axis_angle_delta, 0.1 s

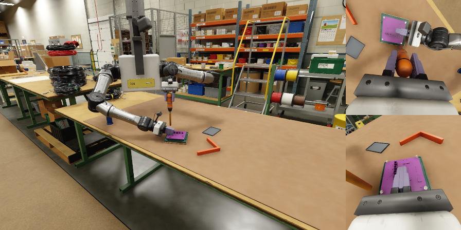R 539 174 50, 32 92 -24, 95 -33 0, 0. L 473 174 233, 31 -10 -95, -30 -95 0, 31. Base. Camera 1561 51 537, -93 12 -35, 14 99 -2

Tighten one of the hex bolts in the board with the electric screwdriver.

right position: -0.1 0.0 -0.3; rotation: -0.80 0.60 0.03 0.4; gripper: 0.0
left position: 0.0 0.0 0.1; rotation: 0.98 -0.20 0.08 0.1; gripper: 0.0
base: 0.0 0.0 0.0
